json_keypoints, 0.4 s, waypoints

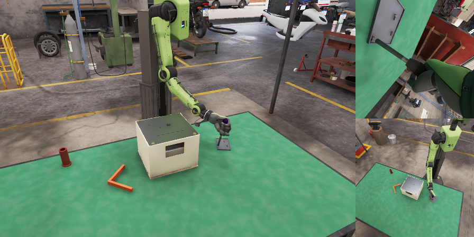R 609 -318 148, 74 -66 -15, 64 75 -15, 0, tips 35 64 103, 20 37 68, 5 36 67, -10 33 62. Base. Camera 979 -1355 846, -48 73 -49, 83 55 1
{"arm": {"points": [520.9, -239.2, 166.4, 602.9, -325.7, 149.6, 615.8, -310.7, 146.6], "thumb": [35.1, 63.6, 102.6], "index": [19.9, 37.3, 67.6], "middle": [5.5, 36.3, 67.3], "ring": [-10.0, 33.5, 61.5]}, "base": [0.0, 0.0, 0.000]}

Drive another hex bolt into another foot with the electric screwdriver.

{"arm": {"points": [510.3, -226.7, 225.1, 597.6, -309.6, 220.5, 610.1, -293.9, 219.2], "thumb": [34.1, 64.9, 101.7], "index": [20.3, 46.2, 57.5], "middle": [5.4, 45.2, 61.2], "ring": [-11.2, 43.5, 53.4]}}
